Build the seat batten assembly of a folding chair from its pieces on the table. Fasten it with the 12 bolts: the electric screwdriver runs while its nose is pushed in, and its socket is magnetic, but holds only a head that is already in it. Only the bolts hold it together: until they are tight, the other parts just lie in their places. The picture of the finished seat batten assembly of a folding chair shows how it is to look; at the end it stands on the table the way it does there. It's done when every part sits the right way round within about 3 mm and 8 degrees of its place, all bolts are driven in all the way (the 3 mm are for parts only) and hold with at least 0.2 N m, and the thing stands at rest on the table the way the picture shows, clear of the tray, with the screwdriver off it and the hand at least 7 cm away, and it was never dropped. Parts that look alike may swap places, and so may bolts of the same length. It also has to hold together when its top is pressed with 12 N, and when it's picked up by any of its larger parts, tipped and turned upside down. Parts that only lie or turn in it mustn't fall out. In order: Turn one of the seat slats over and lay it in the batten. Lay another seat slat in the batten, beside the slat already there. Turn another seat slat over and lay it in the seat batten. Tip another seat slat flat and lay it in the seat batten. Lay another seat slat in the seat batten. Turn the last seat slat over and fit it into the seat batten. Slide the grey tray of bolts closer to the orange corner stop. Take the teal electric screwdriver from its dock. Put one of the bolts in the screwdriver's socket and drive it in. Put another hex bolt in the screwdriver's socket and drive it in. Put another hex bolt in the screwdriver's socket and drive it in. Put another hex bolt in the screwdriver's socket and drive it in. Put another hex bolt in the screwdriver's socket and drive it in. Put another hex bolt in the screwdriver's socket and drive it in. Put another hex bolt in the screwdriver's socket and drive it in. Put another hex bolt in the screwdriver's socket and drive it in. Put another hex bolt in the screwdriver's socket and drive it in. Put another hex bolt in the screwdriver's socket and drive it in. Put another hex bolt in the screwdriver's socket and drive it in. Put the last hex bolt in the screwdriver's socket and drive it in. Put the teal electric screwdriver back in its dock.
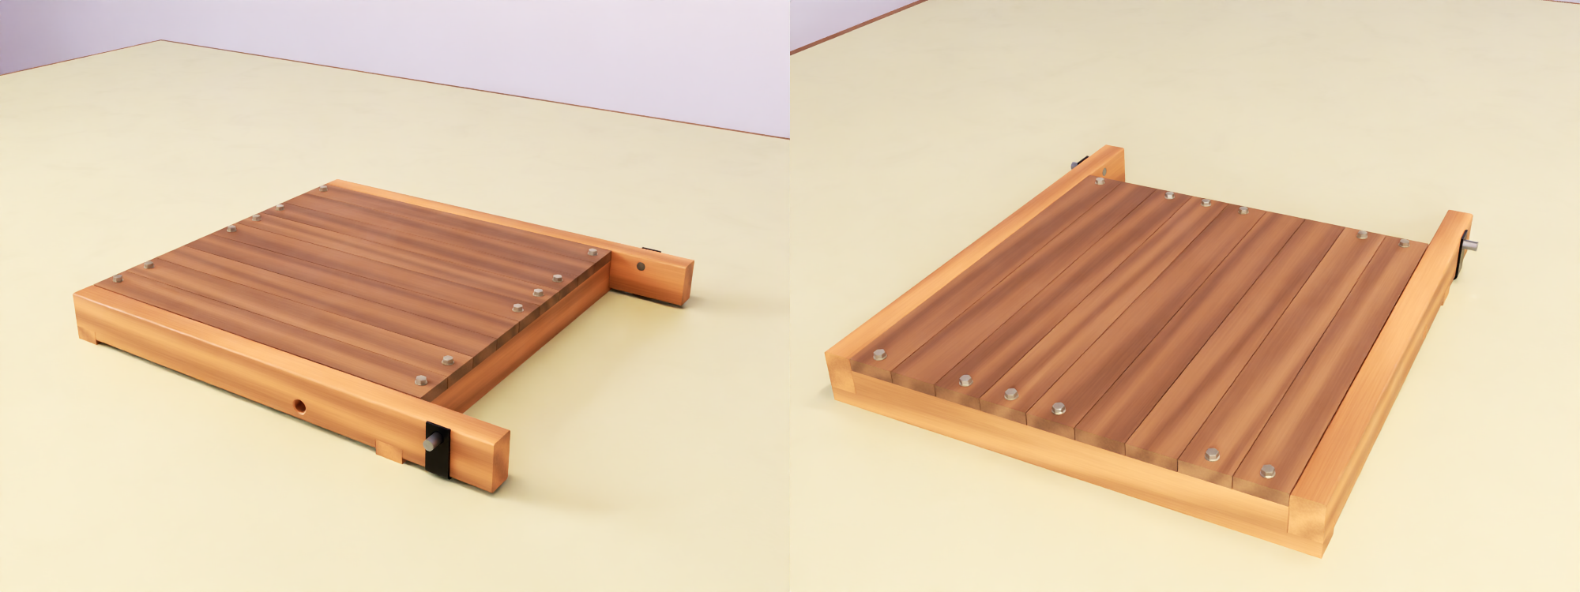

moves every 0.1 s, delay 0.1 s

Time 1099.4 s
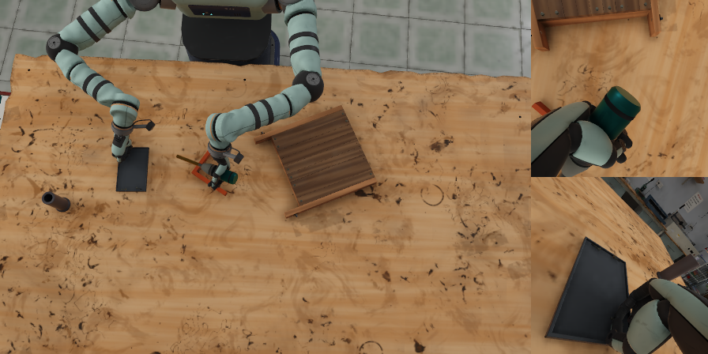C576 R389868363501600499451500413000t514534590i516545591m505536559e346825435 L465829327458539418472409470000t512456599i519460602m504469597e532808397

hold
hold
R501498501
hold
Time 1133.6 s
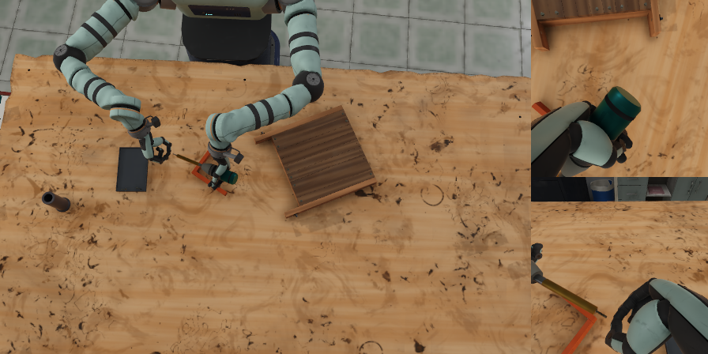C576 R431837355568573509465543417000t515533590i516542591m506536558e358814421 L465829327458539418472409470000t512456599i519461601m504469598e532808397

Li497507497
Lm499503498
Li498511494
hold
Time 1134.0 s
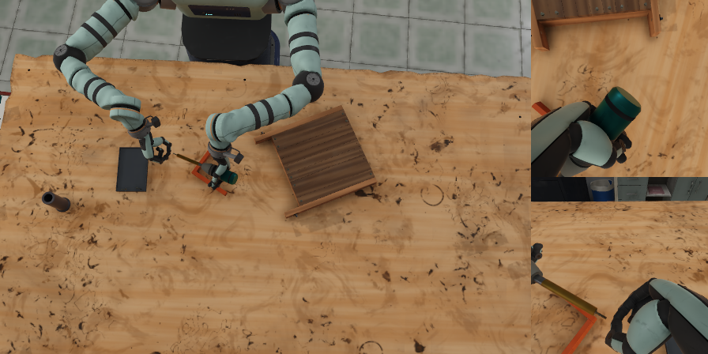C576 R431837355568573509465543417000t515533590i516542591m506536558e358814421 L465829327458539418472409470000t511456599i517460602m504469597e532808397

hold
Li498508496
Li497507497
hold
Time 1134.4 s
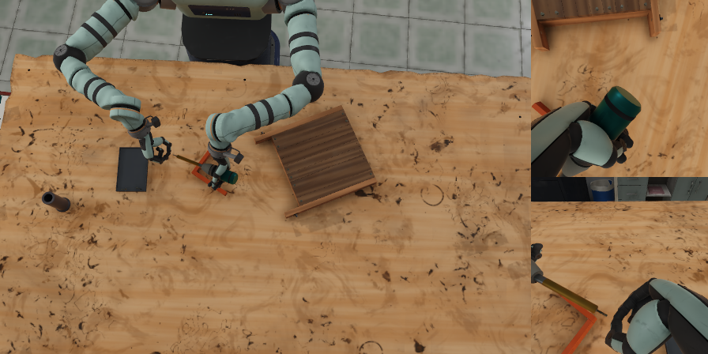C576 R431837355568573509465543417000t515533590i516542591m506536558e358814421 L465829327458539418472409470000t512456599i518460602m504469597e532808397

Li498509495
Lt508488494i499511494
Li499510495m500502499
Li498507497
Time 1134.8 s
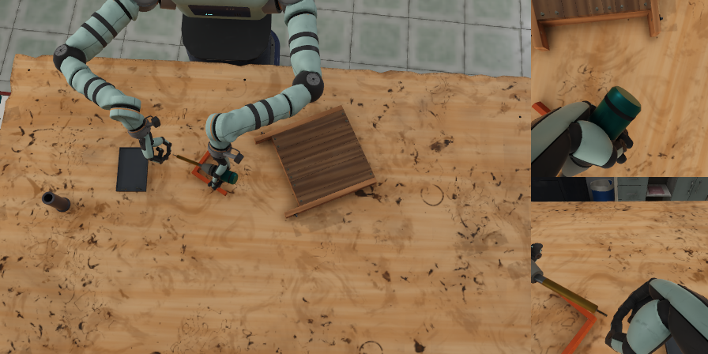C576 R431837355568573509465543417000t515533590i516542591m506536558e358814421 L465829327458539418472409470000t513456599i519461602m504470597e532808397

hold
hold
Li497506497
hold
hold
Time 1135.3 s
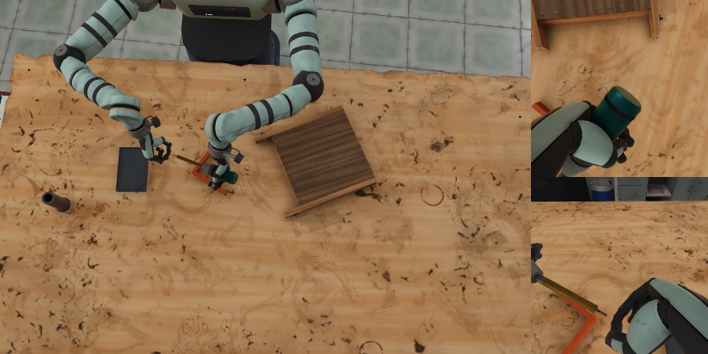C576 R431837355568573509465543417000t515533590i516542591m506536558e358814421 L465829327458539418472409470000t513456599i520460602m504469597e532808397

Li497507497
hold
Li497508496
hold
Li496507497
Lt504489495i496505498
Li496507497
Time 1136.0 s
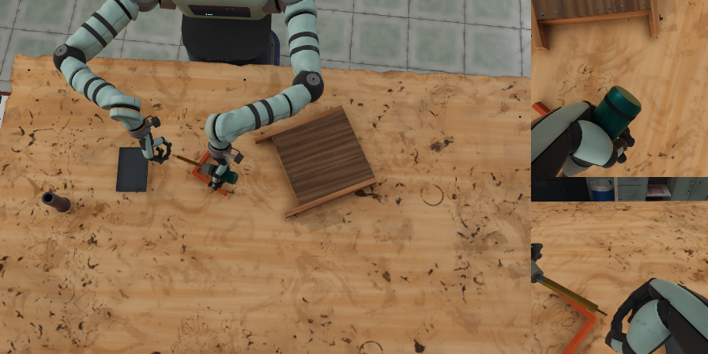C576 R431837355568573509465543417000t515533590i516542591m506536558e358814421 L465829327458539418472409470000t513455598i520460602m504469597e532808397

Li497510495
hold
hold
hold
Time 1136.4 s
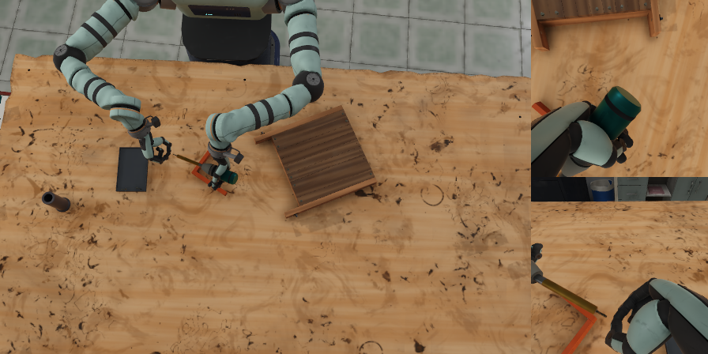C576 R431837355568573509465543417000t515533590i516542591m506536558e358814421 L465829327458539418472409470000t513456599i520460602m504469597e532808397

Li497508496
hold
hold
Li497509496
hold
hold
hold
hold
Lm500502499
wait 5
Li496509495
hold
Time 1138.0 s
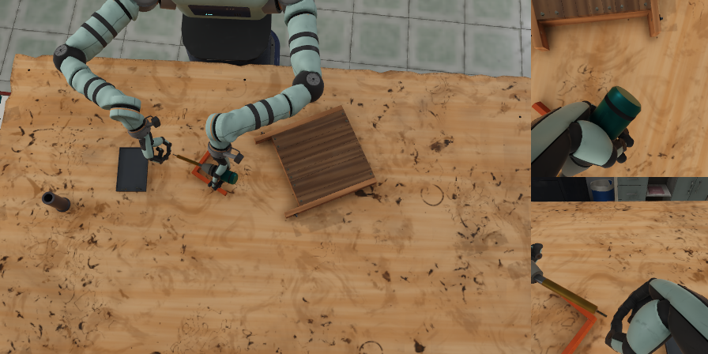C576 R431837355568573509465543417000t515533590i516542591m506536558e358814421 L465829327458539418472409470000t513456599i520460602m504469598e532808397

Li496508496
Li496507497
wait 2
Li495508496
hold
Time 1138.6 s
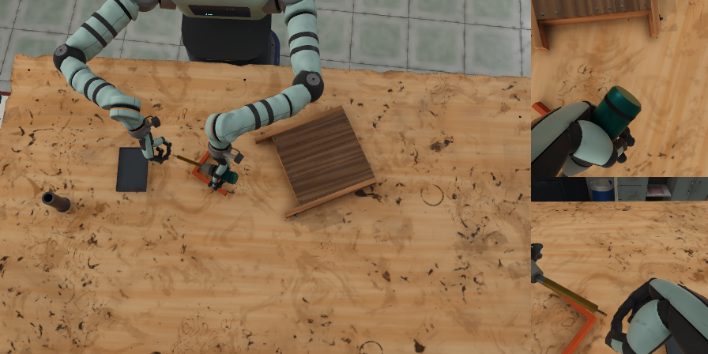C576 R431837355568573509465543417000t515533590i516542591m506536558e358814421 L465829327458539418472409470000t514455599i521460602m504469598e532808397

hold
Li496510495
hold
hold
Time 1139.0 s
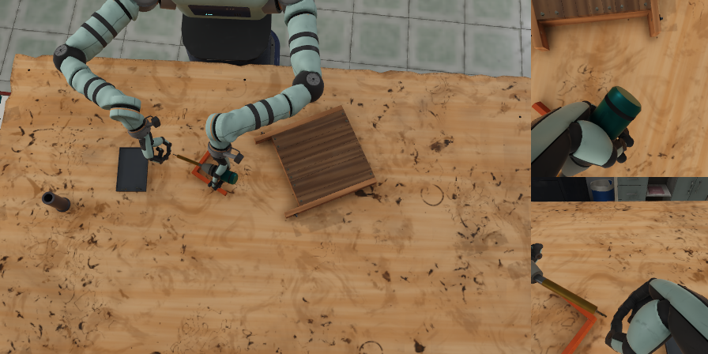C576 R431837355568573509465543417000t515533590i516542591m506536558e358814421 L465829327458539418472409470000t514455599i522461602m504469598e532808397

R497499503 L506496500i495508496
R491501505 L512495497500501500500
R485503506499499501500 L522494492498503499500
R479506505498497502500 L533493488496505499500i496509495
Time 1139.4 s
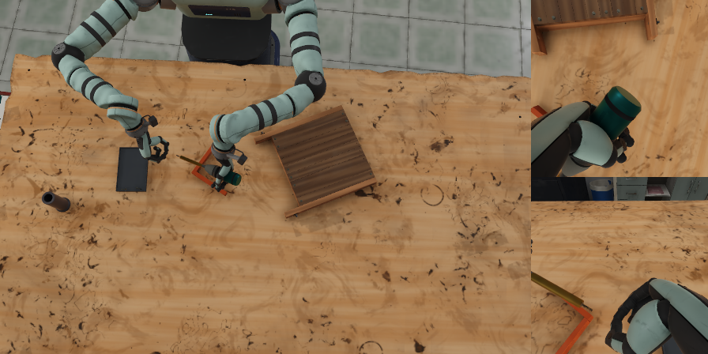C576 R427838356567573509465542416000t515533590i516542591m506536558e355815423 L470828325457538418471408472000t514455599i520460602m504469598e536807398

R475508500497494504500t500500499i500501500m500500501 L542492484494507499500i496510495
R472511495495492506500t500498500i500505500m500500502 L548492481493510498500
R472512489493490508500t500496500i499508500m500499503 L552495483492512497500i499511494
R474513484492488510500t500496501m500500502 L554496486491512497500
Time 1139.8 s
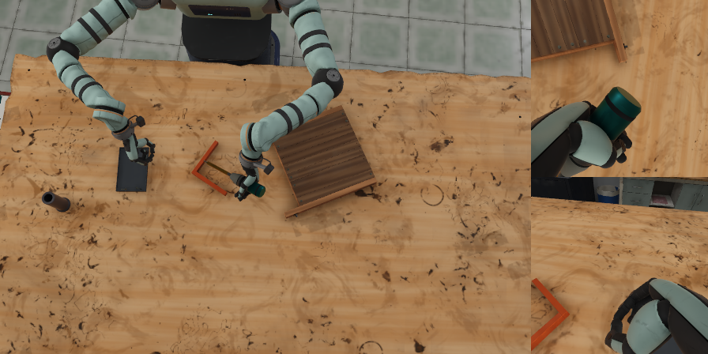C576 R414844354560580510473533410000t515531590i516547591m506536560e350818428 L490826317446531422465407487000t512456599i518460602m504469598e551809401

R475513481491487511500m499501502 L554495491490512498500
R474513480491487511500 L553494496490512498500
R474513481491487510500 L553493502490512497500
R475513481491487510500m500500501 L554493506491512497500
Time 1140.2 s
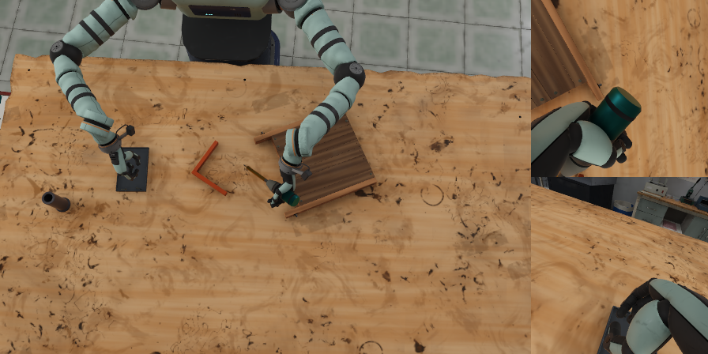C576 R402851344544589510488517402002t515529591i515550591m505537562e352822427 L513824314433522429461408508000t512456599i518460602m504469598e567813410

R475512482491488511500 L554494508491512498500i499510495
R475512483491488511500 L553495508491513498500t507489494e523511521
R477511485492489509500 L552496510491513497500
R481509487493491507500 L551496514490512497500
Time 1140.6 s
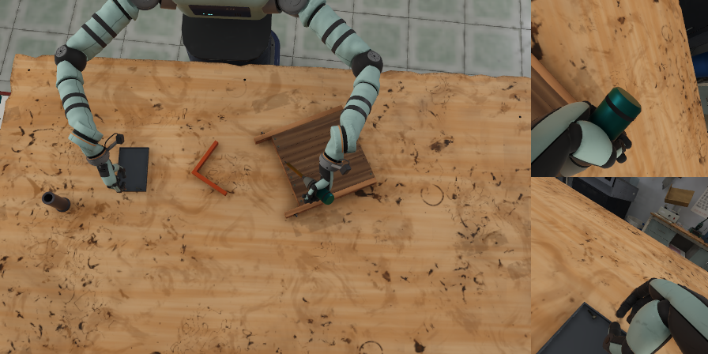C576 R390857336529596506505504400002t515528591i515550591m505536562e354826426 L537823318421516441461412528000t511456599i517460602m504469597e579816420

R486506491495494506500 L549494519490512497500
R492503495497497504500 L547493525491513497500
R496500498 L545493529491513497500t507488494
L543494531491513497500
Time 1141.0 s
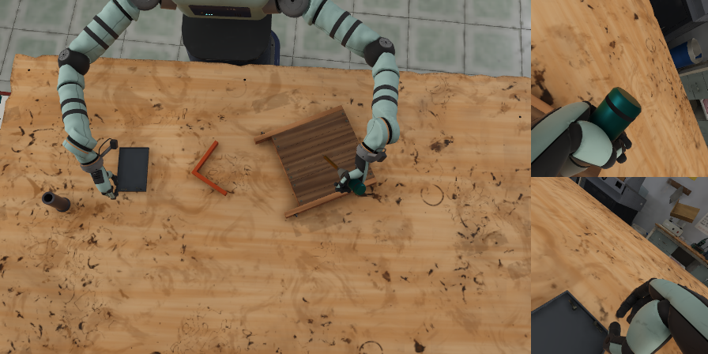C576 R385860332523597503511500401002t515528591i515550591m505536562e355828425 L558821328412511455465420548000t511456599i517460602m504469597e589816432

L540497530491512498500
L535501527492511498500
L526505521494509498500
L517509515497506498500
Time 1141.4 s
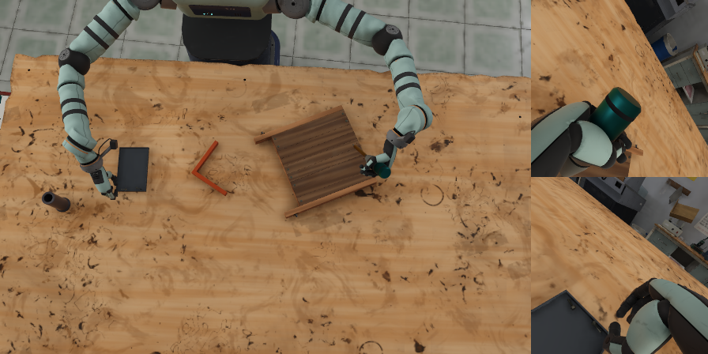C576 R385859332523597502511500401002t515528591i515550591m505536562e355828425 L574821339406509468471428563000t511456599i517460602m504469597e594816440

L508511509499504499500
L502510505
L499506503
L498502503
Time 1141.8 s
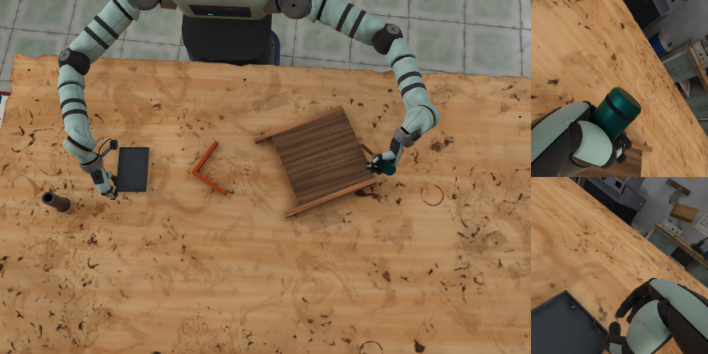C576 R385860332523597502511500401002t515528591i515550591m505536562e355828425 L577826341405509471473428565000t511456599i517460602m504469597e594819442

hold
L499498502500500499500
hold
hold
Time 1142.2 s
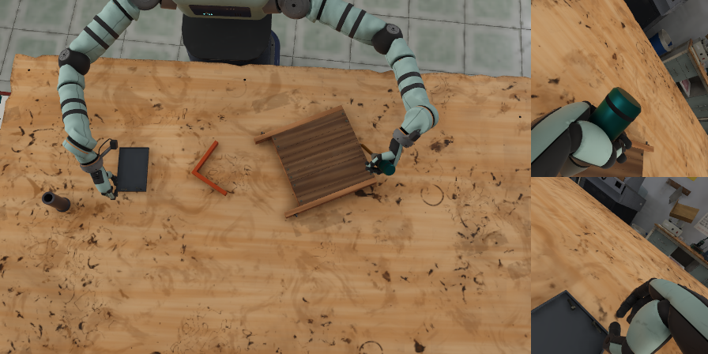C576 R385859332523597502511500401002t515528591i515550591m505536562e355828425 L576827341405509471473429565000t511456599i517460602m504469597e594819442

hold
Lt508488494
hold
hold
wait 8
